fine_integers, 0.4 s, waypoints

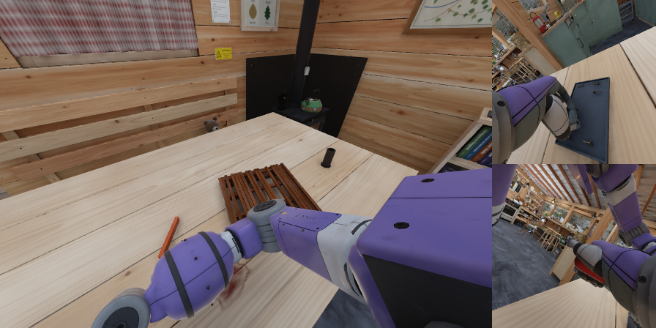R 180 202 91, -40 43 -81, -46 67 58, 0, tips 67 95 79, 21 40 79, 5 37 75, -11 35 68. L 387 418 8, -3 7 -100, 43 -90 -7, 0, tips 18 -40 105, 19 -54 107, 7 -44 67, -10 -42 59. Base. Head -38 38. Camera 169 -53 515, 62 -48 -62, -62 -79 0
17974,20156,9094,8563,-26260,-8139,0,6690,9477,7858,2132,3984,7943,499,3742,7462,-1150,3479,6824,38685,41847,808,-29935,-6745,181,0,1774,-4043,10513,1900,-5366,10679,675,-4412,6661,-1006,-4210,5938,0,0,0,-6642,6661

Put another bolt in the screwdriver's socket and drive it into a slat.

17991,20143,9147,8595,-26309,-8111,0,6355,9624,7937,2224,3978,7322,511,3932,6744,-1143,3747,6229,38641,41871,1124,-29928,-6757,198,26,1877,-4536,10330,2001,-4846,10501,676,-4511,6448,-1005,-4312,5651,-12,1,0,-6617,6662
